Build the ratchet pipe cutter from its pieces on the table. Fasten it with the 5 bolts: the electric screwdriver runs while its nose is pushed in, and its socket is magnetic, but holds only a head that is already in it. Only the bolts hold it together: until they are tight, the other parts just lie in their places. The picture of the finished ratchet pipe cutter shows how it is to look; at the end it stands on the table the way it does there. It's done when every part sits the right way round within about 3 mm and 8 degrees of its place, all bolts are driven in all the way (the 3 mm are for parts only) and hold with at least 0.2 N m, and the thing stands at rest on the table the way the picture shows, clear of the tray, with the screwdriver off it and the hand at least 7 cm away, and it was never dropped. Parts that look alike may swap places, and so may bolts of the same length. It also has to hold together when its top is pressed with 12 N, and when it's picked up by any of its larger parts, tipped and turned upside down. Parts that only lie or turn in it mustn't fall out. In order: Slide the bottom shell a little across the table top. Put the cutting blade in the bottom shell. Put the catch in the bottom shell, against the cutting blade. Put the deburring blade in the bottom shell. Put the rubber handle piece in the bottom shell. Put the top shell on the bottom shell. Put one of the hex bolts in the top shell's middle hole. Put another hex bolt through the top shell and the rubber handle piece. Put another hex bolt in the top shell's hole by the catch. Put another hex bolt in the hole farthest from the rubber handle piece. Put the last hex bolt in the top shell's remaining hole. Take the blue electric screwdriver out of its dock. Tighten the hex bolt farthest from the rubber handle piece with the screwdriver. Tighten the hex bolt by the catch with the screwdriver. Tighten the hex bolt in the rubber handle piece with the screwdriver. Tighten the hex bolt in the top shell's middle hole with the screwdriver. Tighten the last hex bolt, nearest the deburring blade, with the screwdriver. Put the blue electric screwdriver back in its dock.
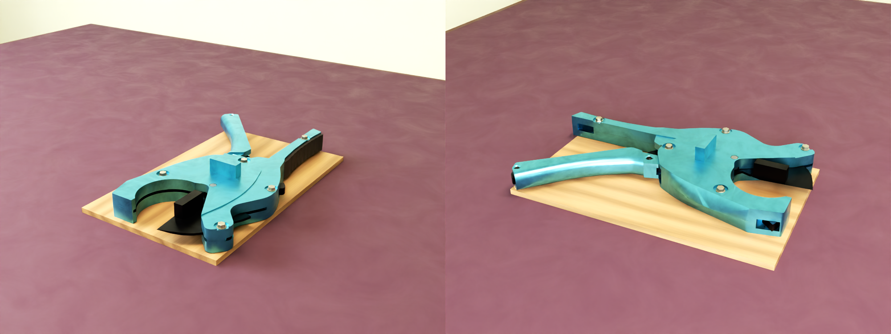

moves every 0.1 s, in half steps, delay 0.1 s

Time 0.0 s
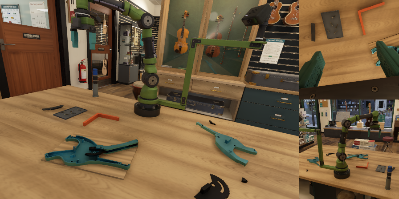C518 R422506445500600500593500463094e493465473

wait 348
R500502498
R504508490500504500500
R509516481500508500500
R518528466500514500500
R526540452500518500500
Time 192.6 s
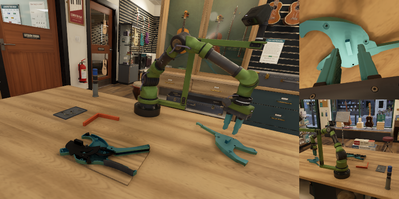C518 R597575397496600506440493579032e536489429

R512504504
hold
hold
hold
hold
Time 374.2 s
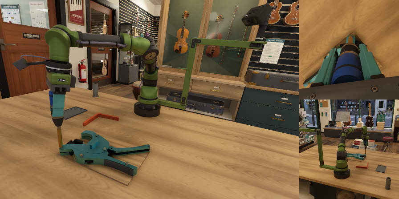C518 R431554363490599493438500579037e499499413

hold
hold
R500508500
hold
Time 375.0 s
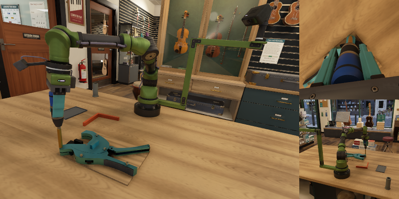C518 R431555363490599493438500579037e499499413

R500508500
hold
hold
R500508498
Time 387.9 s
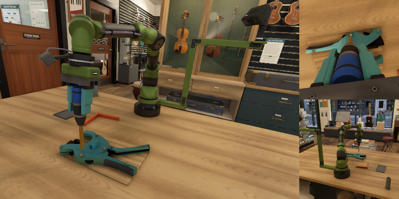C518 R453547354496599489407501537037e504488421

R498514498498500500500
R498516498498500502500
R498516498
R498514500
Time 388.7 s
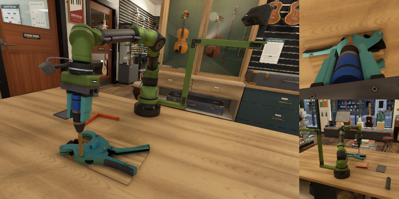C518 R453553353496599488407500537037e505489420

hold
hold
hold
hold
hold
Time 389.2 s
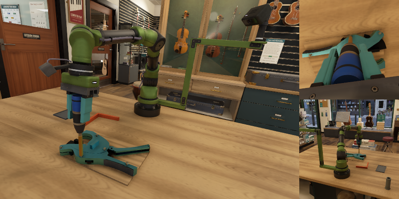C518 R453553353496599488407500537037e505490420

hold
hold
R500500500
R500504500
R500510500
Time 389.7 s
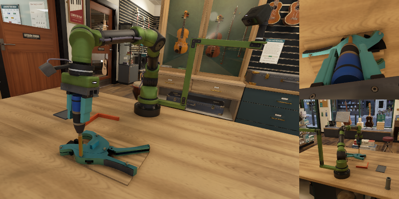C518 R453553353496599488407500537037e505490420

hold
R500508502
hold
R500508500
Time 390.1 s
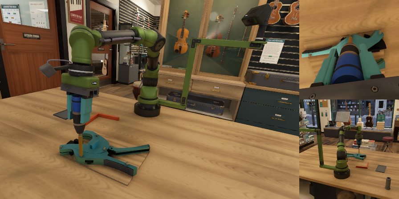C518 R453554354496599488407501537037e505490420

hold
R500508500
R500508500
R500508500
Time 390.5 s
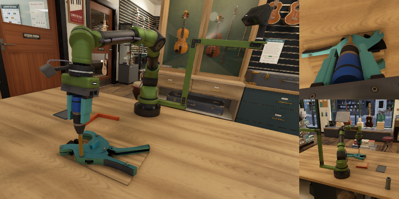C518 R453554354496599488407501537037e505490420

hold
R500510500
hold
hold
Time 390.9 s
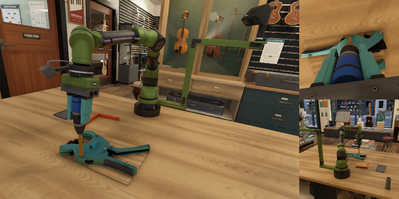C518 R453554354496599488407501537037e505490420

hold
hold
R500508500
hold
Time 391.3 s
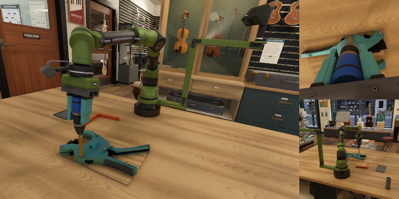C518 R453555354496599488407501537037e505490420

R500510500
hold
hold
hold
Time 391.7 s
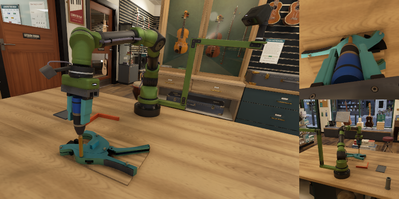C518 R453555354496599488407501537037e505490420

hold
R500508500
hold
R500508500
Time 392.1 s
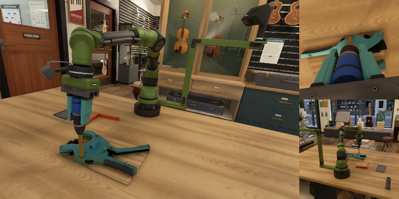C518 R453555354496599488407501537037e505490420

R500510500
hold
R500508500
hold
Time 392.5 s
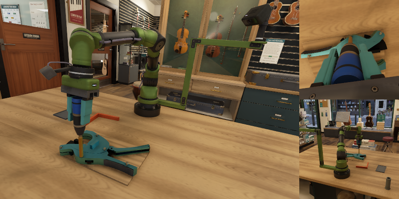C518 R453555353496599488407501537037e505490420

hold
R500508500
hold
R500508500
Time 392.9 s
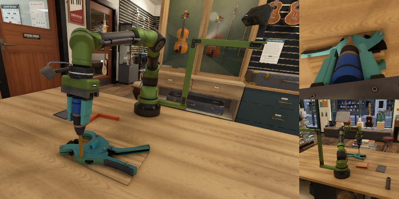C518 R453555353496599488407501537037e505490420

R500508500
hold
R500508500
hold
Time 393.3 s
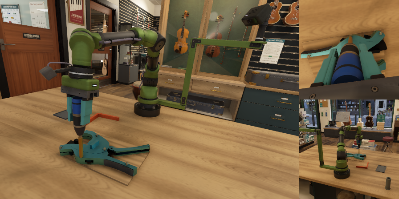C518 R453555353496599488407501537037e505490420

R500510500
hold
R500508500
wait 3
R500510500
hold
R500508500
hold
hold
R500510500
hold
hold
R500508500
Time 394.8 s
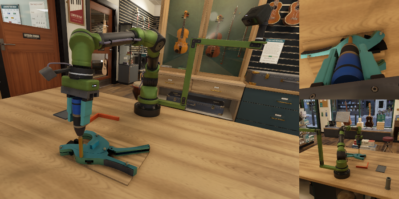C518 R453556353496599488407501537037e505490420

hold
hold
hold
hold
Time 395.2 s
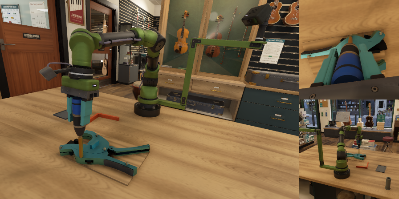C518 R453556353496599488407501537037e505490420

hold
hold
Re490490509
hold
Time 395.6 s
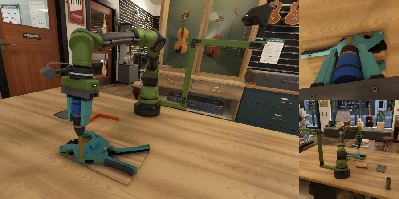C518 R453556353496599488407501537037e505490420

hold
hold
hold
hold
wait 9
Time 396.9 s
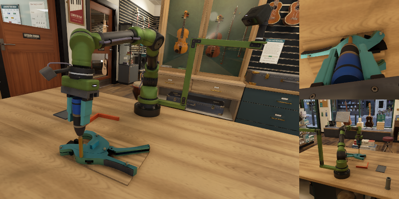C518 R453556353496599488407501537037e504489421

hold
hold
hold
hold
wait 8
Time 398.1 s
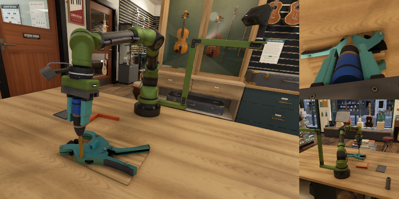C518 R453556353496599488407501537037e504489421

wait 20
R500508500
R500504500
R500500500
R500494500
R500486500
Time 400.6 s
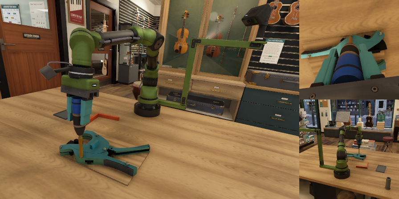C518 R453555353496599488407501537037e503489421

R502474500
R512466500500494500500
R525470498500490500500
R544476493500484500500
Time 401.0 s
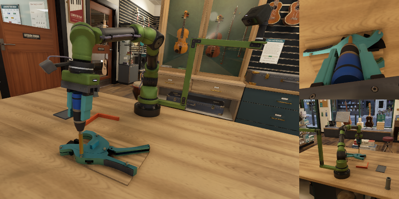C518 R454550353496599488406500535037e504487423

R562482492500476500500
R577490491500470500500
R585496490500466500500
R589498489500464498500
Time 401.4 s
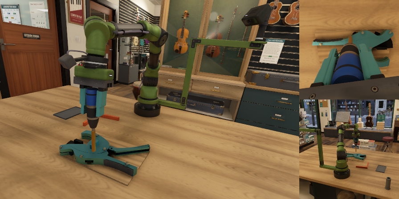C518 R468547351498599487401500517037e510484426

R589500489500466498500
R579498491500470500500
R566498493500474500500
R545498495500482500500
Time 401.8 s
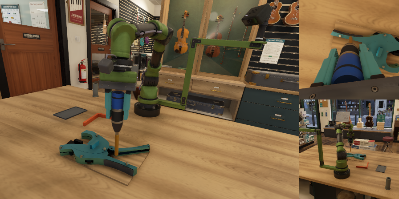C518 R484548350501599487400500496037e514482428

R531498497500488498500
R514498498
hold
hold
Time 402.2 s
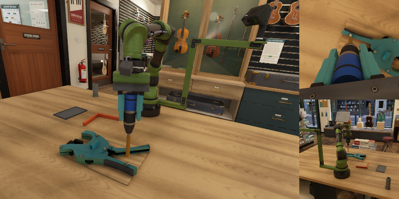C518 R491547349503599488401501486037e516482429

R500498500
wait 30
R500502498498500502500
R500508498
R501514496
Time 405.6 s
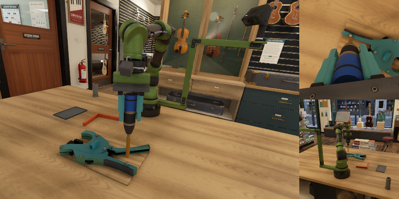C518 R491548348502599486401500486037e516482429

R501516496
R500514498
R500510498
R500508498
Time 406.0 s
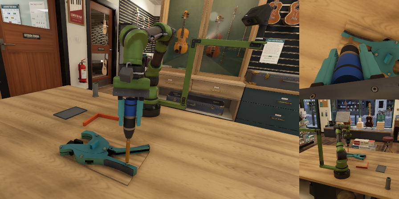C518 R491551348502599487401500486037e516483428

R500506498
R500504500
hold
hold
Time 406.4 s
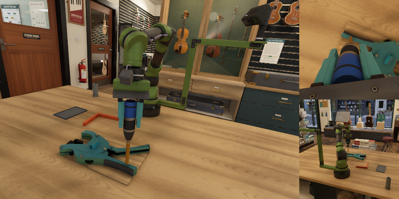C518 R492552348502599486401500486037e517483428

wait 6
R500504500
R500506500
R500506502
R498506502
R498506502
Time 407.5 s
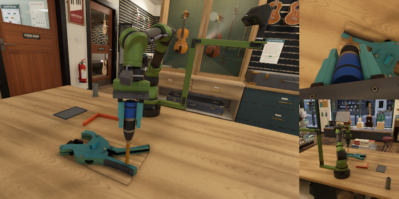C518 R491553348502599486401500486037e517483428

hold
R500508502
hold
hold
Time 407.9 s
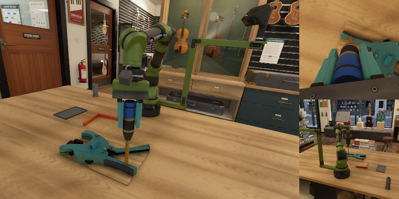C518 R491553348502599486401500486037e516483428

R500506498
R498504498500500502500
R500504498
R500506500
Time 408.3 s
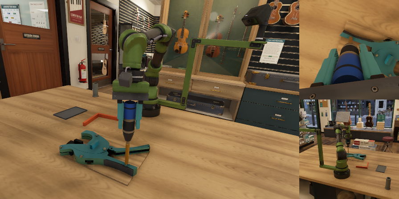C518 R491554348502599487401500486037e517483428

hold
hold
R500506498
hold
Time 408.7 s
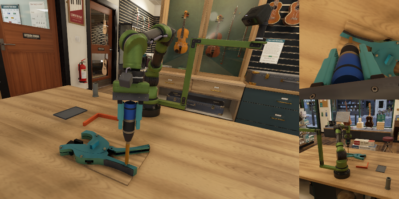C518 R491554348502599487401500486037e517483428

hold
hold
hold
R500506500
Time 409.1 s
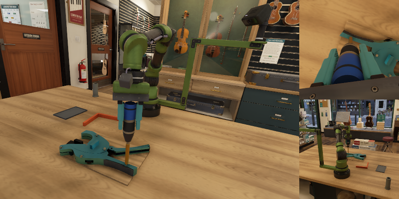C518 R491554348502599487401500486037e517483427

hold
hold
hold
hold
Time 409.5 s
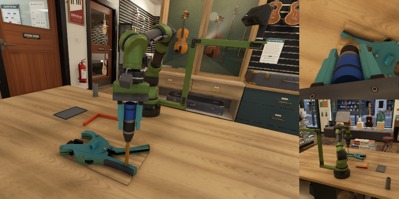C518 R491554348502599487401500486037e517483428

hold
hold
R500506500
hold
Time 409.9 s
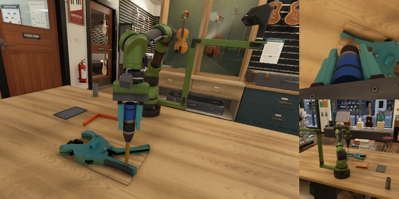C518 R491554348502599487401500486037e517483428

hold
hold
R500506498
hold
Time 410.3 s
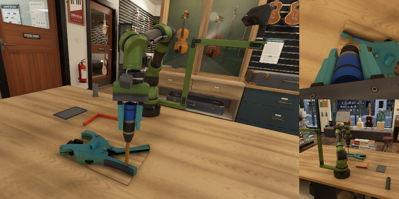C518 R491554348502599487401500486037e517483428

hold
hold
R500506500
hold
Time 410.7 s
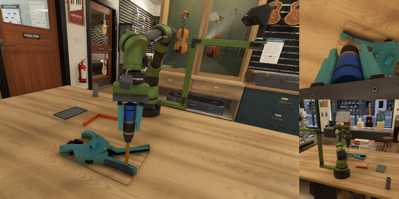C518 R491555348502599487401500486037e517484427

hold
hold
hold
hold
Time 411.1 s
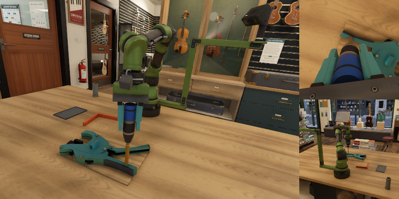C518 R491555348502599487401500486037e517483427

R500506500
hold
hold
hold
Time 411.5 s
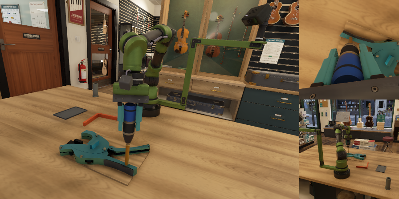C518 R491555348502599487401500486037e517483427

hold
R500506498
hold
hold
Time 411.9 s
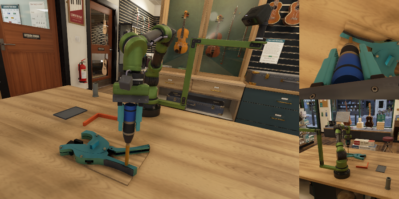C518 R491555348502599487401500486037e517484427

hold
R500506500
hold
hold
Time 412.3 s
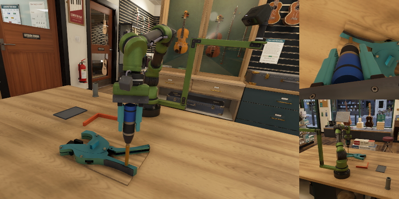C518 R491556348502599487401500486037e517484427

hold
R500506500
hold
hold
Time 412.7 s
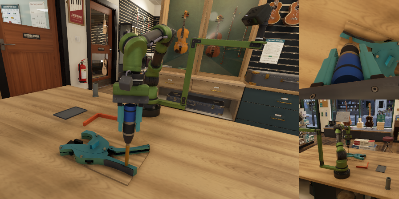C518 R491556348502599487401500486037e517484427

hold
hold
hold
Re492498501
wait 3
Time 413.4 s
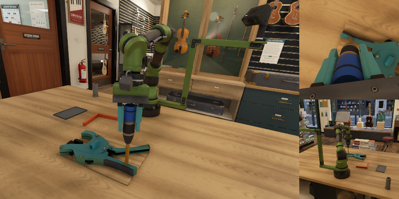C518 R491556348502599487401500486037e516483428

hold
hold
hold
hold
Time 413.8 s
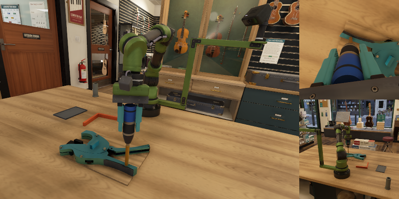C518 R491556348502599487401500486037e516483428

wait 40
R500502500
R500498500
R500494500
R500486500
R498474500
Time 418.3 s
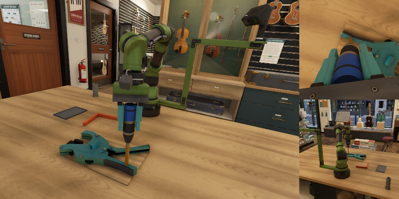C518 R491555348502599487401500486037e516483428

R491462505
R479466515
R463470528
R442480543
